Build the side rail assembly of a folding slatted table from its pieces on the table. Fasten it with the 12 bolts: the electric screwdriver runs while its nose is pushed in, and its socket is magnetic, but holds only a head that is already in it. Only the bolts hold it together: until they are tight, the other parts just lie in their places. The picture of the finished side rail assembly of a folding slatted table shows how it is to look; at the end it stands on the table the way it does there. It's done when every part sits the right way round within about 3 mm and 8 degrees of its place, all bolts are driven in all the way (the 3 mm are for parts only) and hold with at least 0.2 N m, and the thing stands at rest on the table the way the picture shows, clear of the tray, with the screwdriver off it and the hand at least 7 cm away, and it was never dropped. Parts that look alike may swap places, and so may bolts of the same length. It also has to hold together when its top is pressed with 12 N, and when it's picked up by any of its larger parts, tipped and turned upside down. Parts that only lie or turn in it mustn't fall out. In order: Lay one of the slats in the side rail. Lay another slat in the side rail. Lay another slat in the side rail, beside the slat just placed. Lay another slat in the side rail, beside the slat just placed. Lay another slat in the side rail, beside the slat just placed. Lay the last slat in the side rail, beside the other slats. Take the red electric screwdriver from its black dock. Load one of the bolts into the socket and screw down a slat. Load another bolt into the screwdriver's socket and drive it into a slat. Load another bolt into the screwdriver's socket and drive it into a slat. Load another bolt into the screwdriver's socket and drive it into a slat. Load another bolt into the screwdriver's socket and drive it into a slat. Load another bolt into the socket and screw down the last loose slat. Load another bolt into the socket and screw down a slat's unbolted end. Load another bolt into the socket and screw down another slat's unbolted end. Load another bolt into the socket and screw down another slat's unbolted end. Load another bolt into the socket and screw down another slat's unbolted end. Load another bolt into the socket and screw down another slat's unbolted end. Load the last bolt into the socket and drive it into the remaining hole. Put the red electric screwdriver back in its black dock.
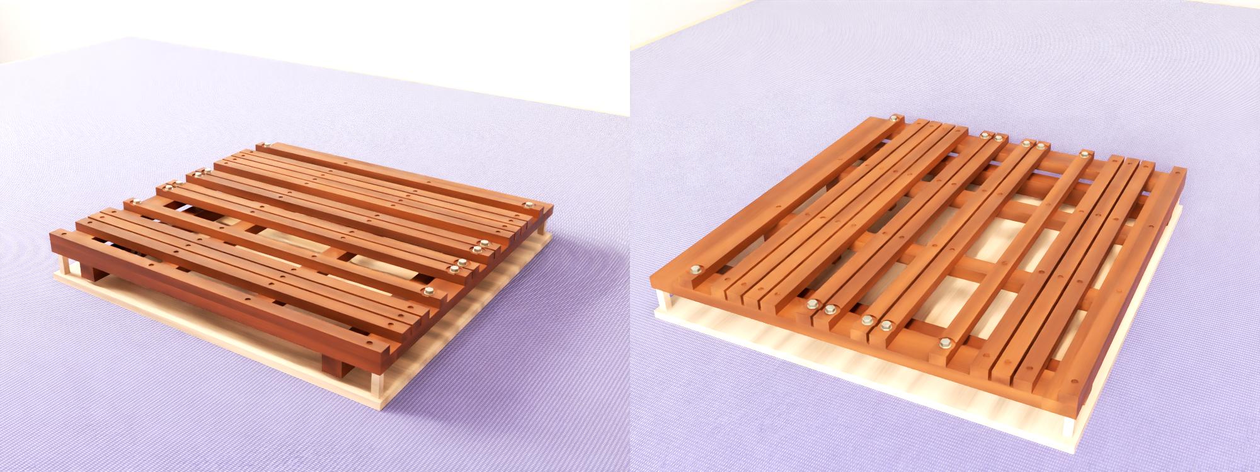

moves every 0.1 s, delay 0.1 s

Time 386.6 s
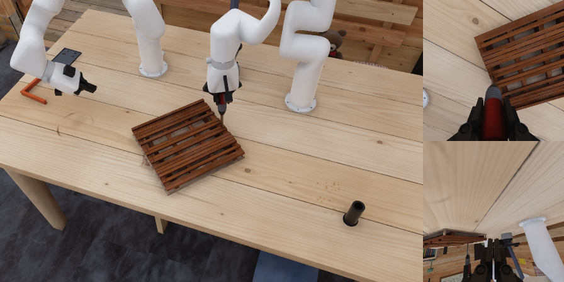C552 R386762518575565515492487599002e404654557 L509739479500600499401500484032e587650547

R551504481497498487500
R550503482496499488500 L501505501
R552503483497499488500
R549502485497499489500
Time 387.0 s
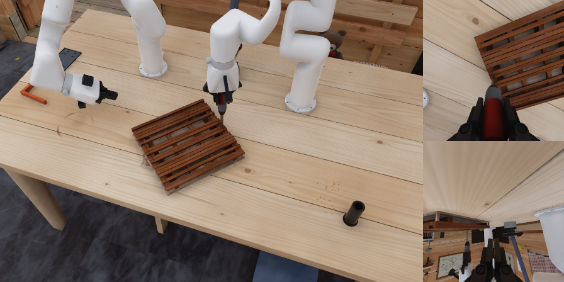C552 R408764509585550516486493599002e403655553 L509739479500600499401500484032e587650547

R547503486497499490500e496504493
R537503490497500492500
R524503495498501495500
R510502497499501498500
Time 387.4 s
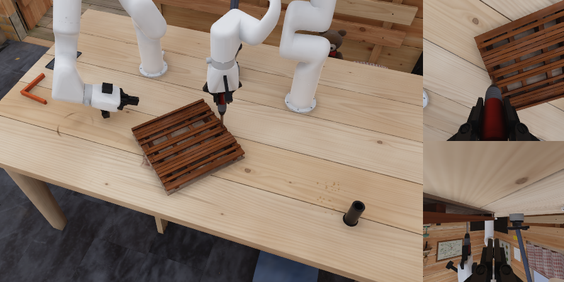C552 R428765504592537516483499599002e402657550 L509739479500600498401500484032e587650547

hold
hold
hold
hold
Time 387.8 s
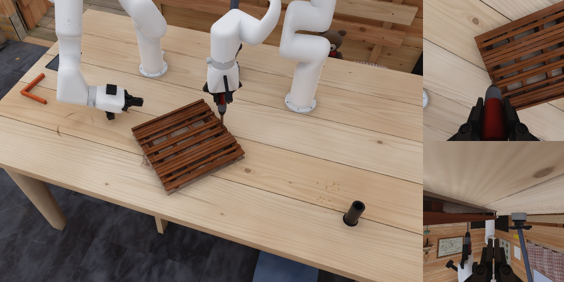C552 R430765503592535515484500599002e402657549 L509739479500600498401500484032e587650547

L500503500500499500500
L500500500500497500500
L501498500499496501500
L501497501499497501500
